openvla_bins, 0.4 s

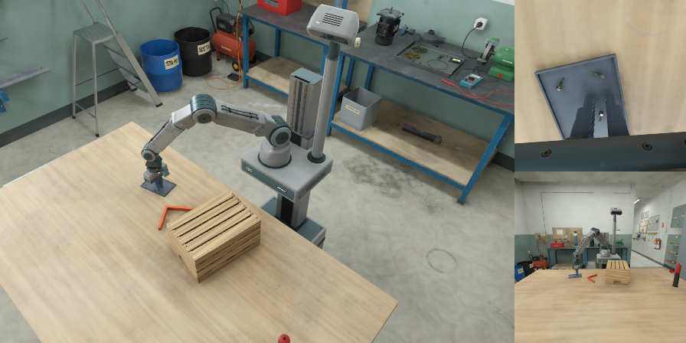R -475 74 1854, -1 73 68, -59 55 -60, 13. Base. Camera 1351, 2 -73 -68

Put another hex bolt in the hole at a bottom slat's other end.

128 129 130 128 128 128 30 128 128 128
